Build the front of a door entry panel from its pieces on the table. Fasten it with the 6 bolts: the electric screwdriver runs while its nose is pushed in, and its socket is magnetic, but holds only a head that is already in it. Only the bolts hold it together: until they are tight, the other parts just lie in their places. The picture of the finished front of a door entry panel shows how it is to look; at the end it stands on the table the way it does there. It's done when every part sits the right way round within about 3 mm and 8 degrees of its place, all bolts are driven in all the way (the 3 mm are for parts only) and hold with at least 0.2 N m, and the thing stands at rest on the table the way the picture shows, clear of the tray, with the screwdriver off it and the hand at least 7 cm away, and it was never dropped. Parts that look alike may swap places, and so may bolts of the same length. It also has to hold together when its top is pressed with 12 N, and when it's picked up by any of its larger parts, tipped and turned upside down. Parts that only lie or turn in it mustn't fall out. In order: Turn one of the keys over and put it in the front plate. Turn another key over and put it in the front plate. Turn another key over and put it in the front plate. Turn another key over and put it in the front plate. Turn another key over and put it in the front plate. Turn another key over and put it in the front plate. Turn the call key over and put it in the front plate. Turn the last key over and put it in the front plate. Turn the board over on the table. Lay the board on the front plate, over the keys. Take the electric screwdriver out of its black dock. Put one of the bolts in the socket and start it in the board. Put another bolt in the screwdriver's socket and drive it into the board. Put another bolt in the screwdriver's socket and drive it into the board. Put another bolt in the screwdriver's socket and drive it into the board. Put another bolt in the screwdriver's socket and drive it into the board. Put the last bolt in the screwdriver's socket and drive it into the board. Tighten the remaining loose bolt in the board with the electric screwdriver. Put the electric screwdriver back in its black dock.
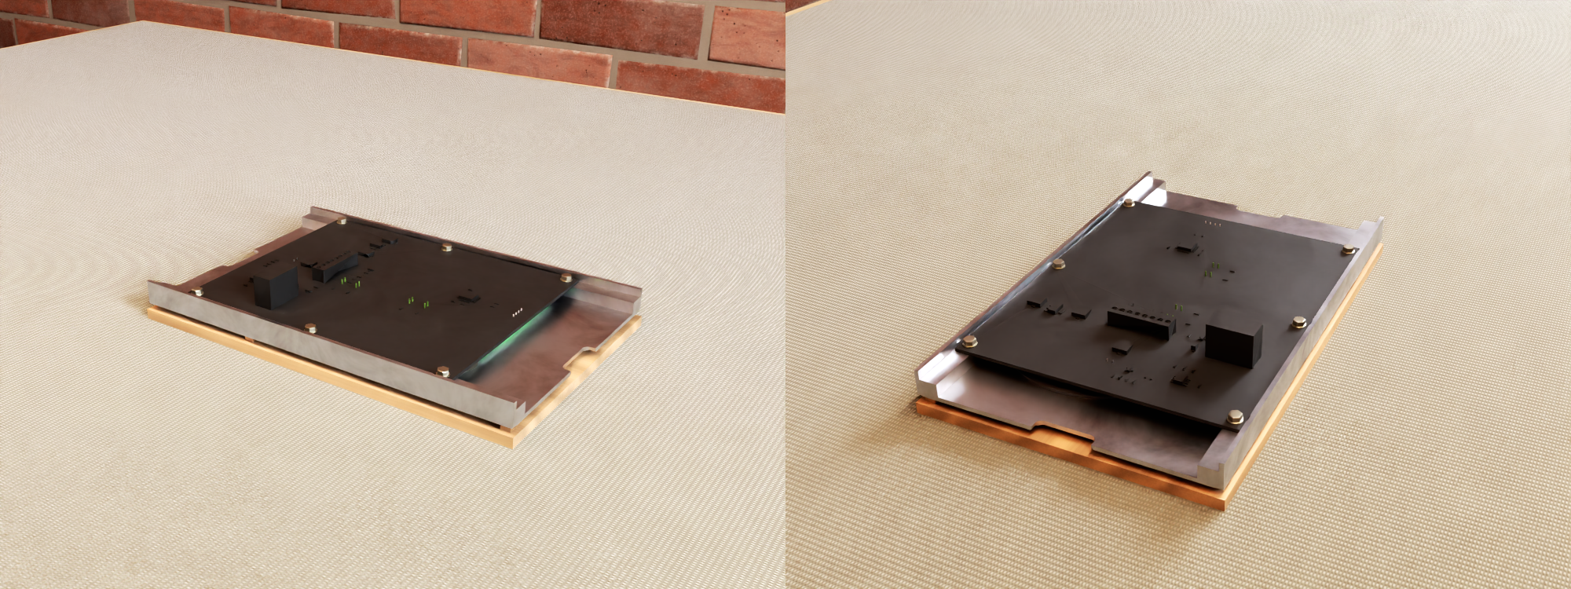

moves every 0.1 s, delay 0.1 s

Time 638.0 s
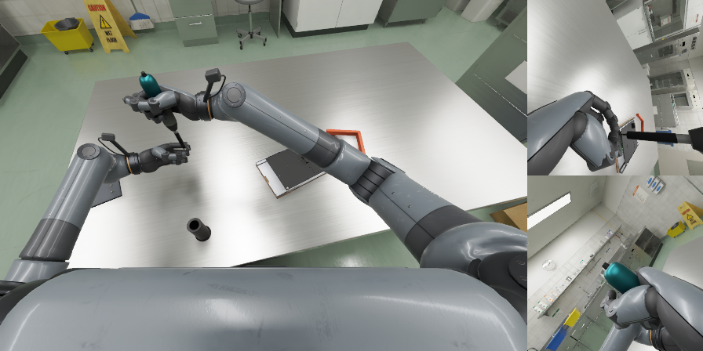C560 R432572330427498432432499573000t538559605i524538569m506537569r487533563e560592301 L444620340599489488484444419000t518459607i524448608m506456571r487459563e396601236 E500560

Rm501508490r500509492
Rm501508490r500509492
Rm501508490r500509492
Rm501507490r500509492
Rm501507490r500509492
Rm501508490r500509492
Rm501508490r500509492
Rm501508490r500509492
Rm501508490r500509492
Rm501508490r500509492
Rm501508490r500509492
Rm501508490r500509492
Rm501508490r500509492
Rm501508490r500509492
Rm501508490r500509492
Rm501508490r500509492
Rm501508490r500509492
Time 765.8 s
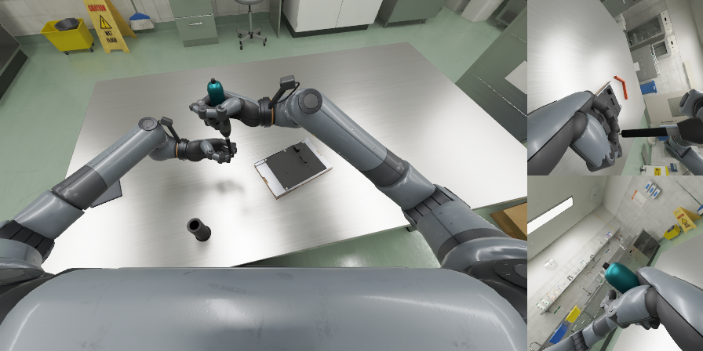C560 R466572325427499432432499573000t538559605i524538569m506537569r487533563e588596287 L477619335582489444447453430000t518459607i524449608m506456569r487459561e391590264 E500560

Ri500509487m501508490r500509492 L500506500t500499499m500500502
Ri500509487m501508490r500509492 L500499500t500499500r500500501
Ri500509487m501507490r500509492
Ri500509487m501507490r500509492 Lt500499500
Ri500509487m501507490r500509492 Li500501499
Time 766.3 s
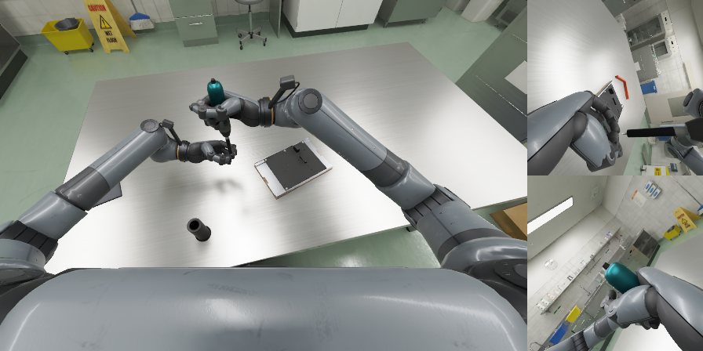C560 R466572325427499432432499573000t538559605i524538569m506537569r487533563e588596287 L477619335582489444447453430000t518459607i524448609m506456570r487459563e391591265 E500560

Ri500509487m501507490r500509492
Ri500509487m501507490r500509492
Ri500509487m501507490r500509492
Ri500509487m501507490r500509492 L500500499
Ri500509487m501507490r500509492
Ri500509487m501508490r500509492
Ri500509487m501508490r500509492
Ri500509487m501507490r500509492
Ri500509487m501507490r500509492
Ri500509487m501507490r500509492
Ri500509487m501507490r500509492
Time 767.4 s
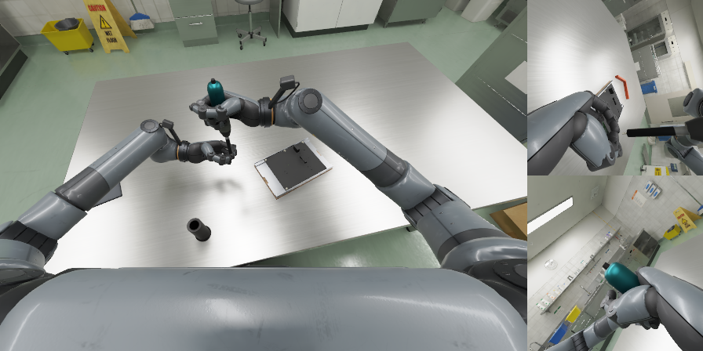C560 R466572325427499432432499573000t538559605i524538569m506537569r487533563e588596287 L477620335582489444447453430000t518459607i524449608m506456570r487459563e391591264 E500560

Ri500509487m501507490r500509492
Ri500509487m501507490r500509492
Ri500509487m501507490r500509492
Ri500509487m501507490r500509492
Ri500509487m501507490r500509492
Ri500509487m501508490r500509492
Ri500509487m501508490r500509492
Ri500509487m501507490r500509492
Ri500509487m501507490r500509492
Ri500509487m501507490r500509492
Ri500509487m501507490r500509492
Ri500509487m501507490r500509492
Ri500509487m501507490r500509492
Ri500509487m501507490r500509492
Ri500509487m501507490r500509492
Ri500509487m501507490r500509492
Ri500509487m501507490r500509492
Ri500509487m501508490r500509492
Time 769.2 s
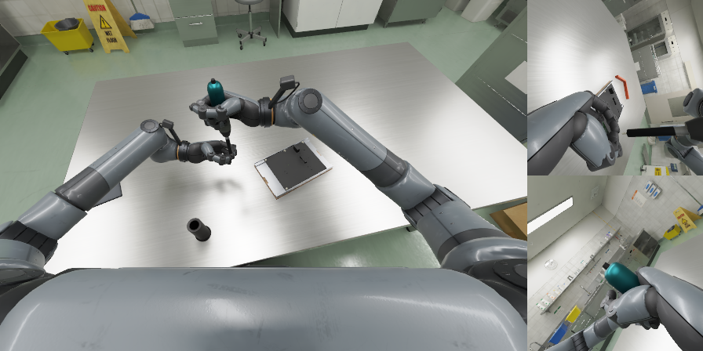C560 R466572325427499432432499573000t538559605i524538569m506537569r487533563e588596287 L477620335582489444447453430000t518459607i524449608m506456570r487459563e391591264 E500560

Ri500509487m501508490r500509492
Ri500509487m501507490r500509491
Ri500509487m501507490r500509491
Ri500509487m501507490r500509492
Ri500509487m501508490r500509492
Ri500509487m501508490r500509492
Ri500509487m501507490r500509492
Ri500509487m501507490r500509492
Ri500509487m501507490r500509492
Ri500509487m501508490r500509492
Ri500509487m501508490r500509492
Ri500509487m501507490r500509492
Ri500509487m501507490r500509492
Ri500509487m501507490r500509492
Ri500509487m501508490r500509492
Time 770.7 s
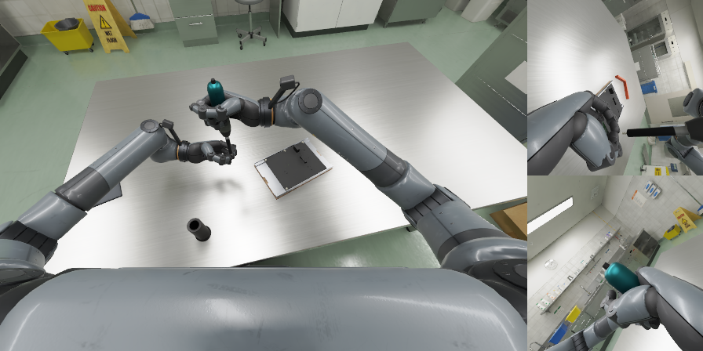C560 R466572325427499432432499573000t538559605i524538569m506537569r487533563e588596287 L477620335582489444447453430000t518459607i524449608m506456570r487459563e391591264 E500560

Ri500509487m501508490r500509492
Ri500509487m501507490r500509492
Ri500509487m501507490r500509492
Ri500509487m501507490r500509492
Ri500509487m501508490r500509492
Ri500509487m501508490r500509492
Ri500509487m501507490r500509492
Ri500509487m501507490r500509492
Ri500509487m501507490r500509492
Ri500509487m501508490r500509492
Ri500509487m501508490r500509492
Ri500509487m501507490r500509492
Ri500509487m501507490r500509492
Ri500509487m501507490r500509492
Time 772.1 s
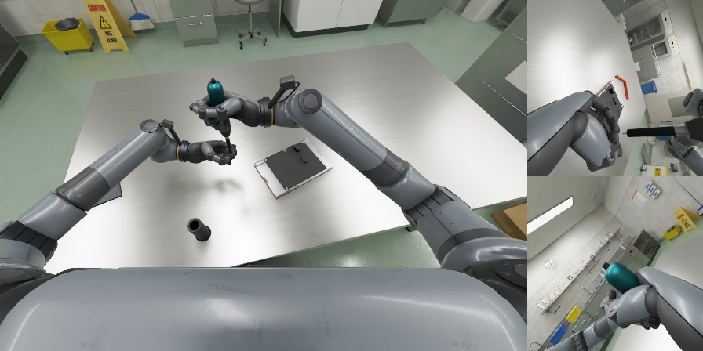C560 R466572325427499432432499573000t538559605i524538569m506537569r487533563e588596287 L477620335582489444447453430000t518459607i524449608m506456570r487459563e391591264 E500560

Ri500509487m501508490r500509492
Ri500509487m501508490r500509492
Ri500509487m501507490r500509492
Ri500509487m501507490r500510492
Ri500509487m501507490r500510493
Ri500509487m501508490r500509493
Ri500508487m501507490r500509492
Ri500508487m501507490r500509492
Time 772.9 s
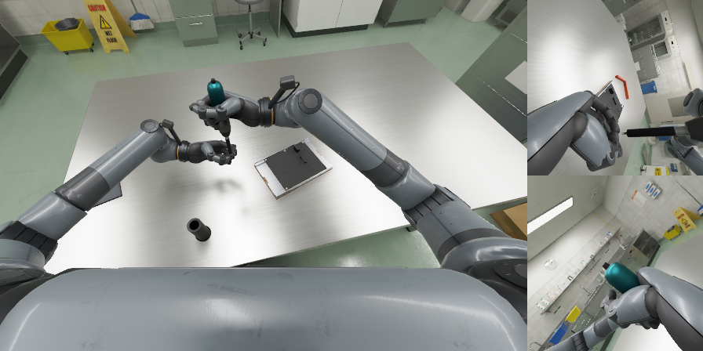C560 R466572325427499432432499573000t538559605i524538569m506537569r487533563e588596287 L477620335582489444447453430000t518459607i524449608m506456570r487459563e391591264 E500560

Ri500509487m501507490r500509492
Ri500509487m501507490r500509492
Ri500509487m501507490r500509492
Ri500509487m501507490r500509492
Ri500509487m501507490r500509492
Ri500509487m501507490r500509492
Ri500509487m501507490r500509492
Ri500509487m501507490r500509492
Ri500509487m501507490r500509492
Ri500509487m501507490r500509492
Ri500509487m501507490r500509492
Ri500509487m501507490r500509492
Ri500509487m501507490r500509492
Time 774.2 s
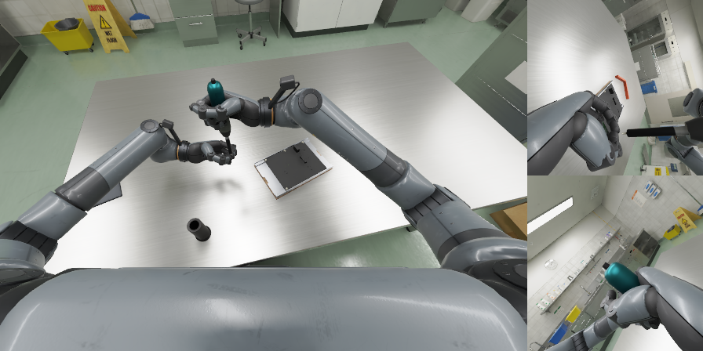C560 R466572325427499432432499573000t538559605i524538569m506537569r487533563e588596287 L477620335582489444447453430000t518459607i524449608m506456570r487459563e391591264 E500560

Ri500509487m501507490r500509492
Ri500509487m501507490r500509492
Ri500509487m501507490r500509492
Ri500509487m501507490r500509492
Ri500509487m501507490r500509492
Ri500509487m501507490r500509492
Ri500509487m501507490r500509492
Ri500509487m501507490r500509492
Ri500509487m501507490r500509492
Ri500509487m501507490r500509492
Ri500509487m501507490r500509492
Ri500509487m501507490r500509492
Ri500509487m501507490r500509492
Ri500509487m501507490r500509492
Ri500509487m501507490r500509492
Ri500509487m501507490r500509492
Ri500509487m501507490r500509491
Ri500509487m501507490r500509491
Ri500509487m501507490r500509492
Ri500509487m501508490r500509492
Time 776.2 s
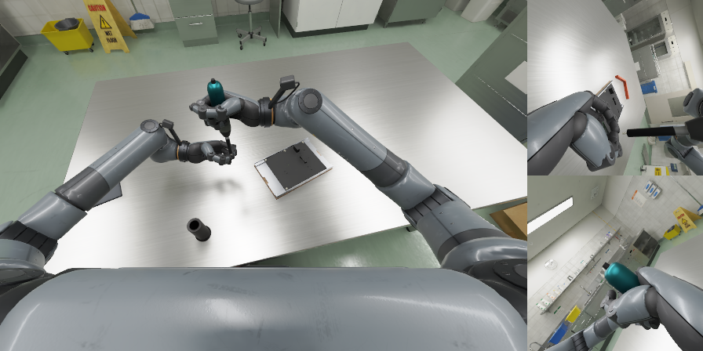C560 R466572325427499432432499573000t538559605i524538569m506537569r487533563e588596287 L477620335582489444447453430000t518459607i524449608m506456570r487459563e391591264 E500560

Ri500509487m501508490r500509492
Ri500509487m501507490r500509492
Ri500509487m501507490r500509492
Ri500509487m501507490r500509492
Ri500509487m501508490r500509492
Ri500509487m501508490r500509492
Ri500509487m501507490r500509492
Ri500509487m501507490r500509492
Ri500509487m501507490r500509492
Ri500509487m501508490r500509492
Ri500509487m501508490r500509492
Ri500509487m501507490r500509492
Ri500509487m501507490r500509492
Ri500509487m501507490r500509492
Ri500509487m501508490r500509492
Ri500509487m501508490r500509492
Ri500509487m501507490r500509492
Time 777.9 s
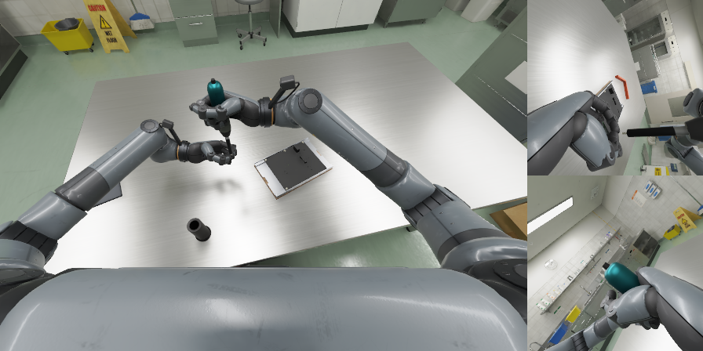C560 R466572325427499432432499573000t538559605i524538569m506537569r487533563e588596287 L477620335582489444447453430000t518459607i524449608m506456570r487459563e391591264 E500560

Ri500509487m501507490r500509492
Ri500509487m501507490r500509492
Ri500509487m501508490r500509492
Ri500509487m501508490r500509492
Ri500509487m501507490r500509492
Ri500509487m501507490r500509492
Ri500509487m501507490r500509492
Ri500509487m501508490r500510492
Ri500509487m501508490r500510493
Ri500509487m501507490r500509492
Ri500509487m501507490r500509492
Ri500509487m501507490r500509492
Ri500509487m501507490r500509492
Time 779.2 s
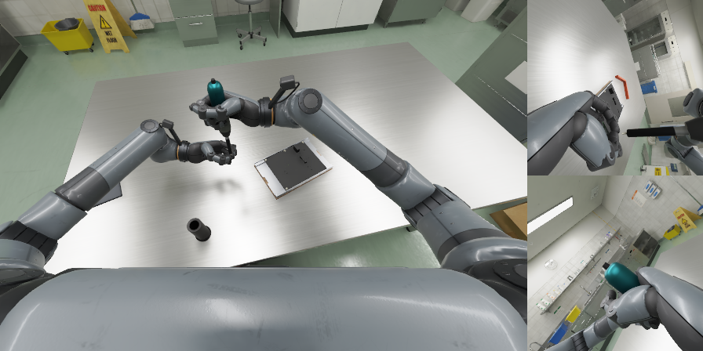C560 R466572325427499432432499573000t538559605i524538569m506537569r487533563e588596287 L477620335582489444447453430000t518459607i524449608m506456570r487459563e391591264 E500560

Ri500509487m501507490r500509492
Ri500509487m501507490r500509492
Ri500509487m501507490r500509492
Ri500509487m501507490r500509492
Ri500509487m501507490r500509492 L500502500t500501500i500499500m500500501r500501501
R502500500i500509487m501507490r500509492 L500504500t500505500i501495501m500500503r500501503
R512501503499505500500i500509487m501507490r500509492 L496506503t500507500i501493501m500500504r500501504
R525504506498510500500i500509487m501507490r500509492 L494506506
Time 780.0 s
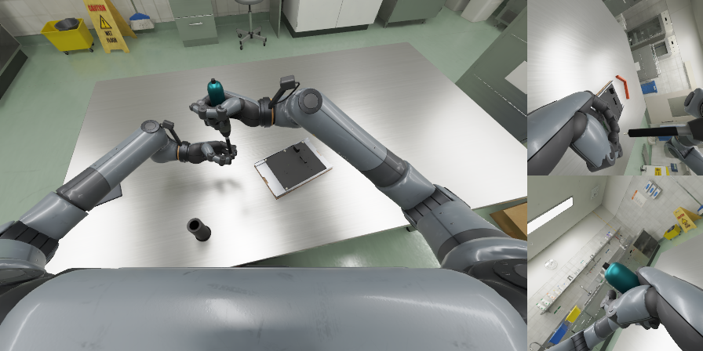C560 R467572326426499433433499574000t538559605i524538569m506537569r487533563e590596286 L477621335582489444446453430000t518462607i525445609m506456572r487460565e392591265 E500560

R536510508496515501500i500509487m501507490r500509492 L504504508504499501500
R543516508495518501500i500509487m501507490r500509492 L518502509509499503500
R546519509496519501500i500509487m501507490r500509492 L533501509515498505500
R547521510497519502500i500509487m501507490r500509492 L543501508521497506500
R547521510497518502500i500509487m501507490r500509492 L549501509524497507500
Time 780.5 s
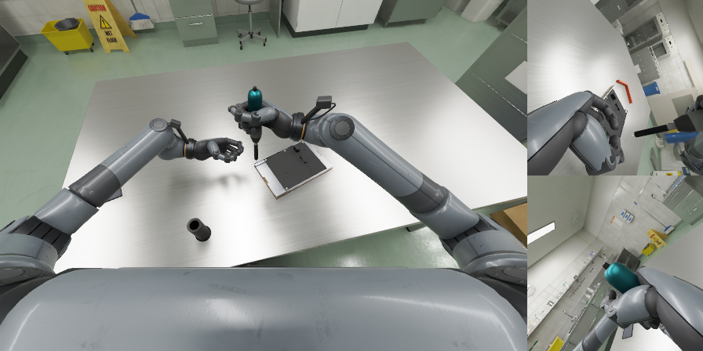C560 R487580332409493459459504591000t538559605i524538569m506537569r487533563e606596264 L485624341584503446450463422001t518466607i525441609m506456575r487460567e396594269 E500560

R548519510497516502500i500509487m501507490r500509492 L551502509524498507500e513504516
R548518510498515502500i500509487m501507490r500509492 L551503508523498507500
R548519510499514502500i500509487m501507490r500509492 L550505508523498507500
R548517510500513502500i500509487m501507490r500509492 L550505510523499507500
R549515510500511502500i500509487m501507490r500509492e490509466 L549505511523500507500
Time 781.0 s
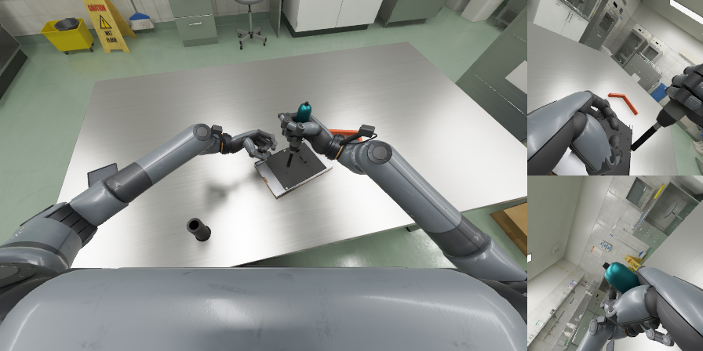C560 R513590338402488488487507599000t538559605i524538569m506537569r487533563e608599240 L512627346582536456455494411001t518466607i525441609m506456575r487460567e406596279 E500560

R549513510501509503500i500509487m501507490r500509492 L549507512522501507500
R548511510503508503500i500509487m501507490r500509492 L549508513523503507500
R542508509503506503500i500509487m501507490r500509492 L548510515523504507500
R535505506503504503500i500509487m501507490r500509492 L545511517522505506500
R528504504503502503500i500509487m501507490r500509492e492506497 L537512517520507504500
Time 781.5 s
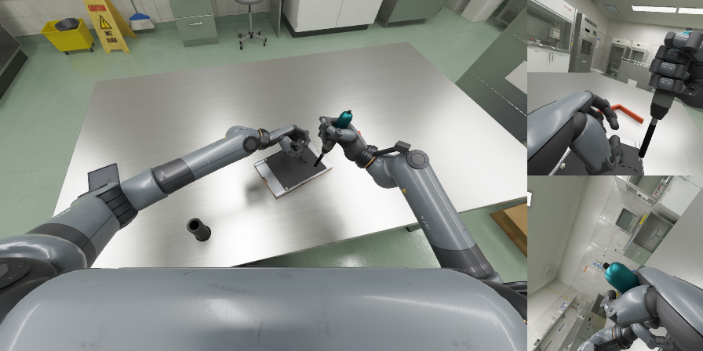C560 R538596344402482503502504600000t538559605i524538569m506537569r487533563e600605230 L538632354574561471449524418001t518466607i525441609m506456575r487460567e425597291 E500560

R522504503503501502500i500509487m501507490r500509492 L527511517518507503500
R514506502i500509487m501507490r500509492 L517510515514507502500
R508509500i500509487m501507490r500509492 L510507511511506501500
R503506499i500509487m501507490r500509492 L504504507509505500500
Ri500509487m501507490r500509492 L501502503506504499500
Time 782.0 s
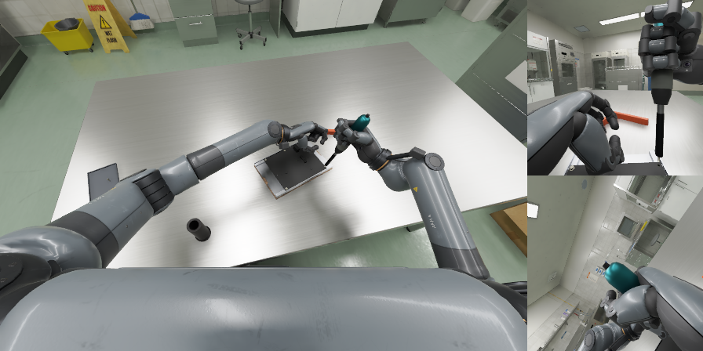C560 R547600345402479504504501600000t538559605i524538569m506537569r487533563e597607230 L550637362569570480438543434001t518466607i525441609m506456575r487460567e439596296 E500560

Ri500509487m501507490r500509492 L500501501503503499500
Ri500509487m501507490r500509492
Ri500509487m501507490r500509492
Ri500509487m501508490r500509492
Ri500509487m501508490r500509492
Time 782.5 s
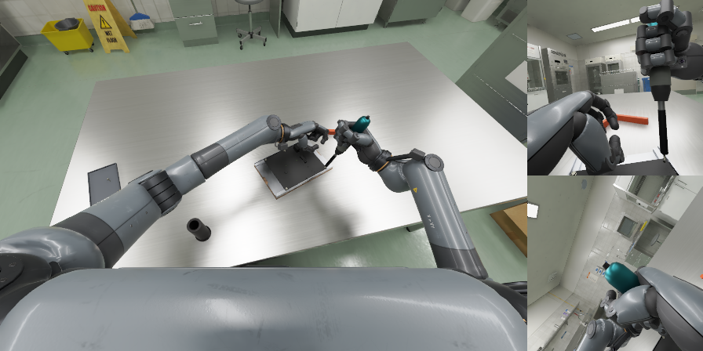C560 R547600345402479504504501600000t538559605i524538569m506537569r487533563e597607230 L550638363569570481436546438001t518466607i525441609m506456575r487460567e441597296 E500560

R500499499499500499500i500509487m501507490r500509492
Ri500509487m501507490r500509492
Ri500509487m501507490r500509492
Ri500509487m501508490r500509492
Ri500509487m501508490r500509492
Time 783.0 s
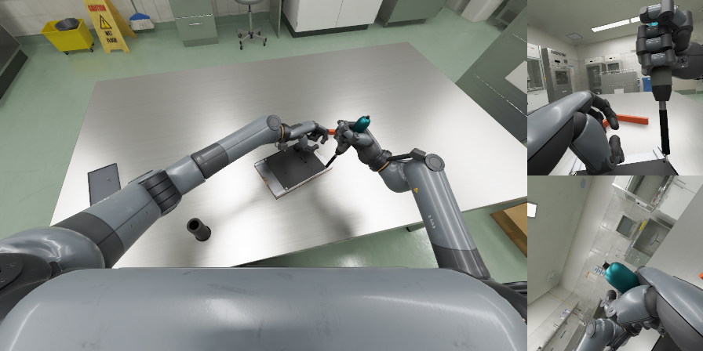C560 R547600345402480504504502600000t538559605i524538569m506537569r487533563e598607229 L550638363569570481436546438001t518466607i525441609m506456575r487460567e441597296 E500560

Ri500509487m501507490r500509492
Ri500509487m501507490r500509492
Ri500509487m501507490r500509492
Ri500509487m501508490r500509492
Ri500509487m501508490r500509492
Ri500509487m501507490r500509492
Ri500509487m501507490r500509492
Ri500509487m501507490r500509492
Ri500509487m501508490r500509492
Ri500509487m501508490r500509492
Ri500509487m501507490r500509492
Ri500509487m501507490r500509492
Ri500509487m501507490r500509492
Ri500509488m501508490r500509492
Ri500509488m501508490r500509492
Ri500509487m501507490r500509492
Ri500509487m501507490r500509492
Ri500509487m501507490r500509492
Ri500509487m501508490r500509492
Ri500509487m501508490r500509492
Ri500509487m501507490r500509492
Ri500509488m501507490r500509492
Ri500509488m501507490r500509492
Ri500509487m501508490r500509492
